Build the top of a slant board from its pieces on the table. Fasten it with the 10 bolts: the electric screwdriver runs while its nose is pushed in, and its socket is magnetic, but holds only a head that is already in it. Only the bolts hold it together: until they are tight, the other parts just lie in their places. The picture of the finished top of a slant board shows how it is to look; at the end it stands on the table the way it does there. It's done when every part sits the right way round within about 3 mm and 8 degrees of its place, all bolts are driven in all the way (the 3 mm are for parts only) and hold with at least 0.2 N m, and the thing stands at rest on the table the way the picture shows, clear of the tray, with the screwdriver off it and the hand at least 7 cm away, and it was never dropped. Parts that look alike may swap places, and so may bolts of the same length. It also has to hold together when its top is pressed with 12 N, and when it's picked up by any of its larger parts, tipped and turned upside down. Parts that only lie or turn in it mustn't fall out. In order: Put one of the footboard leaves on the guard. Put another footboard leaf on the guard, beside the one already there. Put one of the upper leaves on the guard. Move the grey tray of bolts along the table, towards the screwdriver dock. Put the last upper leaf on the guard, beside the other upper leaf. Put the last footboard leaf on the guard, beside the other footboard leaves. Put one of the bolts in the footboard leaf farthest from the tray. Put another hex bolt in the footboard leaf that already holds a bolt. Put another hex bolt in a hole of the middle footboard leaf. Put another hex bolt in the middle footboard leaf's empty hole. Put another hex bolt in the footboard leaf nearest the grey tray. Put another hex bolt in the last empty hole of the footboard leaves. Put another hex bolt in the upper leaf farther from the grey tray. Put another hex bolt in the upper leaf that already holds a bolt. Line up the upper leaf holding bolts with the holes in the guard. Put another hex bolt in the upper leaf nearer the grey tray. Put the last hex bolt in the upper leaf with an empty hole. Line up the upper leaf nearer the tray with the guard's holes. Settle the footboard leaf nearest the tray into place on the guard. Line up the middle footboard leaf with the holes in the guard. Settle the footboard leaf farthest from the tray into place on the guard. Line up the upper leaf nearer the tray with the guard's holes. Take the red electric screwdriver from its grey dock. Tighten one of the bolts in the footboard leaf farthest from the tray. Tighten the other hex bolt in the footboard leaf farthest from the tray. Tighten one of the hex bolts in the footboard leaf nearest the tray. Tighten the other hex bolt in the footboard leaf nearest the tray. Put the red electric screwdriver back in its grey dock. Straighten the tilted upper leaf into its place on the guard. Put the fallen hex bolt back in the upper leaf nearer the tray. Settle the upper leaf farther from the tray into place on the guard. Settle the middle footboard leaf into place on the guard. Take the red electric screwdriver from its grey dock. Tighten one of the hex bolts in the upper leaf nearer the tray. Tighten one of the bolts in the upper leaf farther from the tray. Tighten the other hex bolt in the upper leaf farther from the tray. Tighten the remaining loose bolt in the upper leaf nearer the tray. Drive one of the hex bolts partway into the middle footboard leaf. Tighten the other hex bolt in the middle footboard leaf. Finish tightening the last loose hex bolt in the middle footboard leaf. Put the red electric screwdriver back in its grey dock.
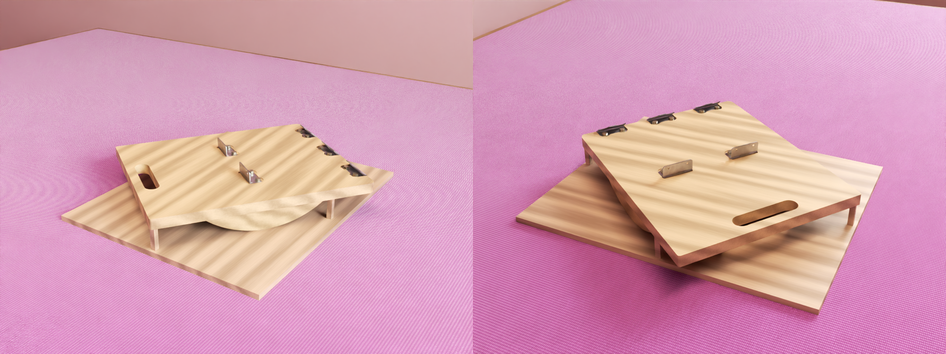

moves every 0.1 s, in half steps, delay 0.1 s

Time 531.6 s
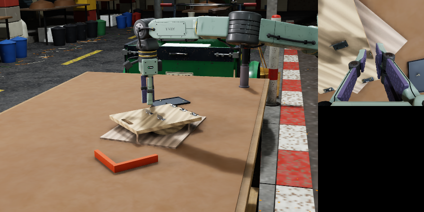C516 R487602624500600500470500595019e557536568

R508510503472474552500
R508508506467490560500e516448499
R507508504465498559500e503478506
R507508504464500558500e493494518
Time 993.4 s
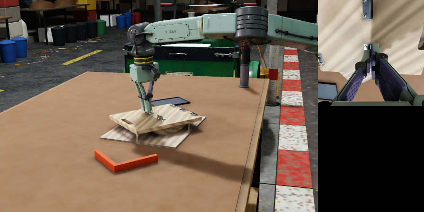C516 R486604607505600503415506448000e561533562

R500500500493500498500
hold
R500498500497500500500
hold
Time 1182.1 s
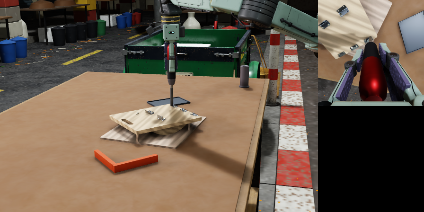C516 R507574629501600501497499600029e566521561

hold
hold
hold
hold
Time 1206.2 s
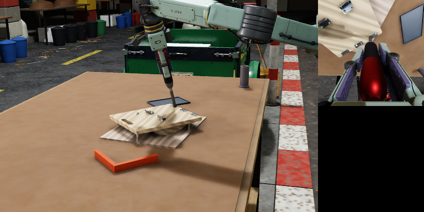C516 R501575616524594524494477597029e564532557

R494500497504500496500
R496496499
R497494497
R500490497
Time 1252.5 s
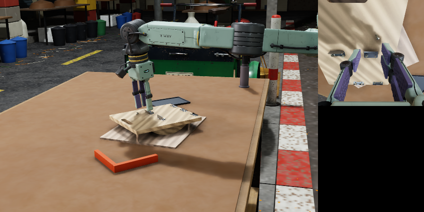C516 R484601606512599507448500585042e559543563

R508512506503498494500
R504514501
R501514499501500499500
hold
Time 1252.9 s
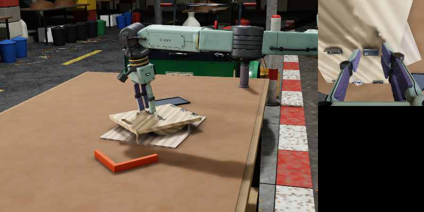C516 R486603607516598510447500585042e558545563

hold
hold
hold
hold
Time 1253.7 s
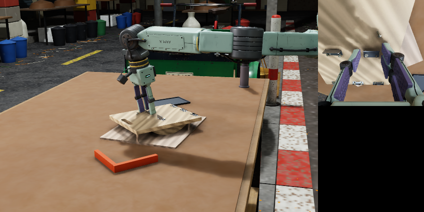C516 R486604607516598510448500585042e558545563

R500500500500500500485
hold
hold
R501500499
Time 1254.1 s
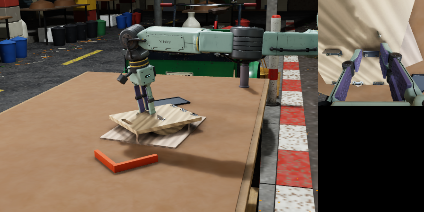C516 R486604607516598510448500585032e558545563

hold
R501500499500500500492
hold
hold
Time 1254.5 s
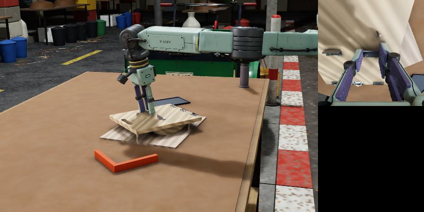C516 R486604607516598510448500585032e558545563

hold
hold
hold
hold
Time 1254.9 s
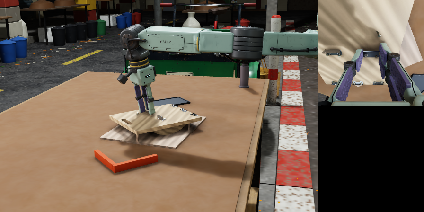C516 R486604607516598510448500585031e558545563

hold
hold
R501500499497500500500
R501496499496502504500
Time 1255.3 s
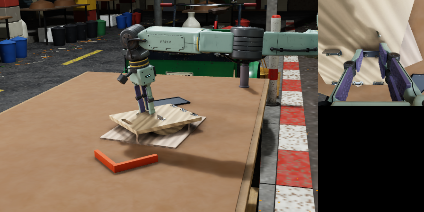C516 R486604607516598510448500585031e558545563

R503494500494502506500
R501494501494502508500
R500496503493500510500
R501496501493500513500
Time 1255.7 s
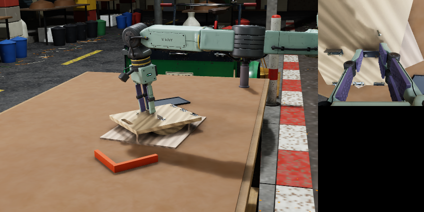C516 R487604607512599507449501586031e559544561

R501496501493500513500
R501496501493500513500
R500496503493500513500
R501496501493500513500
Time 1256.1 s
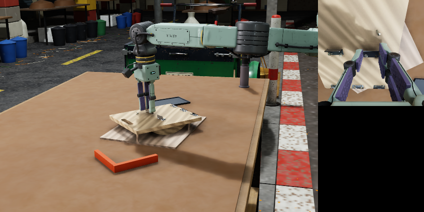C516 R487603607503600501448501586031e561541558

R503498503493500513500
R503500503491500514500
R503500503491500514500
R503498500490500515500
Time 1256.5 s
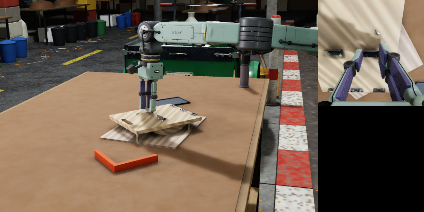C516 R487603608493600495448501586031e563538556

R503498500491500517500
R501498501491500517500
R501500501490500515500
R503500500490500515500
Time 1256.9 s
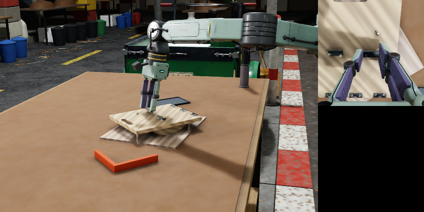C516 R488602608481598489448500586031e565535554

R501500501493500513500
hold
R500500500
hold
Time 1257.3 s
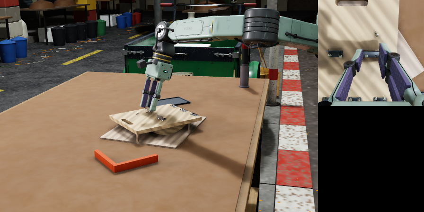C516 R488602608473595484448500586031e566533553

hold
hold
hold
hold
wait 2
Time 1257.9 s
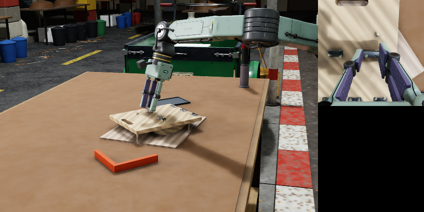C516 R488602608474595484448500586031e566533553

hold
hold
hold
hold
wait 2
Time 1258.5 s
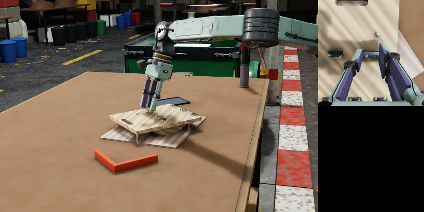C516 R488602608474595484448500586031e566533553

hold
hold
hold
hold
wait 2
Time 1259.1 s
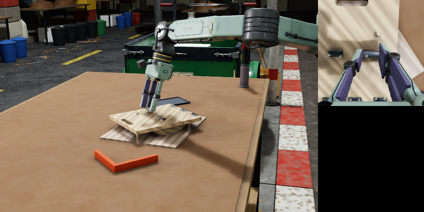C516 R488602608474595484448500586031e566533553

hold
hold
hold
hold
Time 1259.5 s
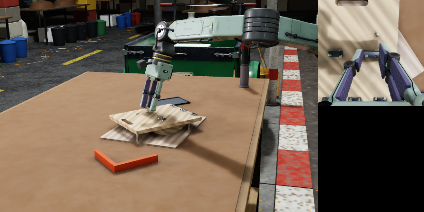C516 R488602608474595484448500586031e566533553

hold
hold
hold
hold
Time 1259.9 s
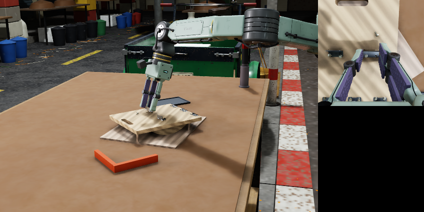C516 R488602608474595484448500586031e566533553

hold
hold
hold
hold
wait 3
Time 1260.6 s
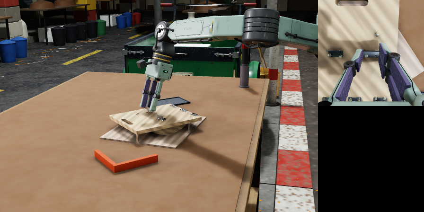C516 R488602608474595484448500586031e566533553

hold
hold
hold
hold
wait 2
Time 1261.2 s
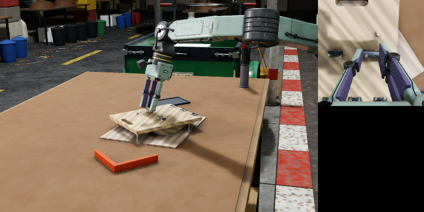C516 R488602608474595484448500586031e566533553

hold
hold
hold
hold
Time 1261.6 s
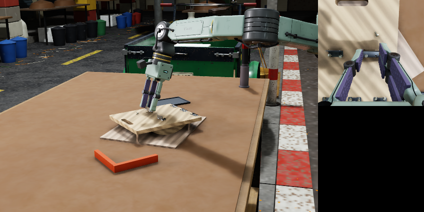C516 R488602608474595484448500586031e566533553

hold
hold
hold
hold
hold
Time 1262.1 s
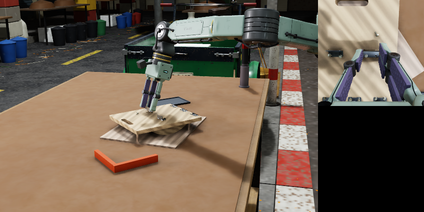C516 R488602608474595484448500586031e566533553

hold
hold
hold
hold
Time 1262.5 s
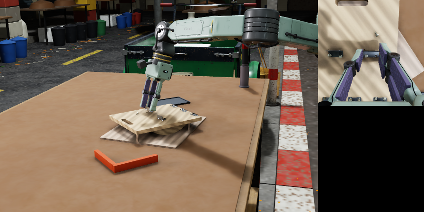C516 R488602608474595484448500586031e566533553

hold
hold
hold
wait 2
R500502500
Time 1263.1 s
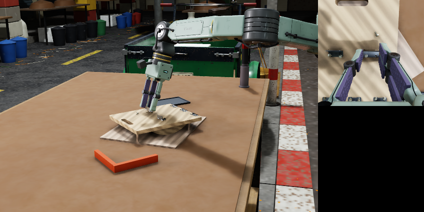C516 R488602608474595484448500586031e566533553

R501504499
hold
hold
R501500501
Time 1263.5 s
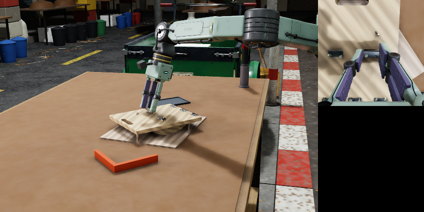C516 R488603608474595484448500586031e566533553

hold
hold
hold
hold
hold
